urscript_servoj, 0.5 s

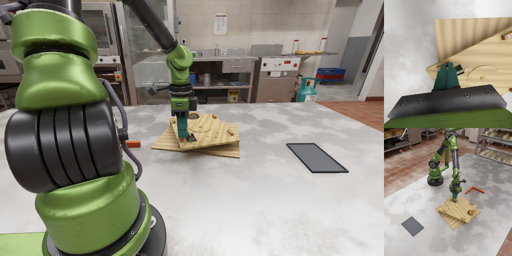R joints -23 28 -47 119 16 52 39, 339 -106 58, -1 0 -100, 100 -9 -1, 5. Camera -174 -122 314, 90 -2 -43, -3 -100 -1
servoj([-0.3941, 0.4936, -0.8190, 2.0843, 0.2706, 0.9058, 0.6736])
rq_move(241)

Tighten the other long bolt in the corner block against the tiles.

servoj([-0.4128, 0.5041, -0.8438, 2.0838, 0.2884, 0.9151, 0.7582])
rq_move(225)
